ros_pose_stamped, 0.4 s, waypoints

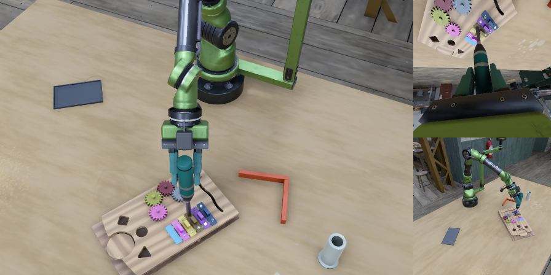R 469 133 195, 51 23 -83, -41 91 1, 37. Camera 936 397 993, -57 -26 -78, -42 91 0
pose: {position: {x: 0.4695, y: 0.1328, z: 0.1946}, orientation: {x: -0.199, y: 0.935, z: 0.064, w: 0.288}}
gripper: {position: 0.0367}

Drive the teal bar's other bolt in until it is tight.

pose: {position: {x: 0.4690, y: 0.1326, z: 0.1943}, orientation: {x: -0.146, y: 0.944, z: 0.048, w: 0.291}}
gripper: {position: 0.0002}
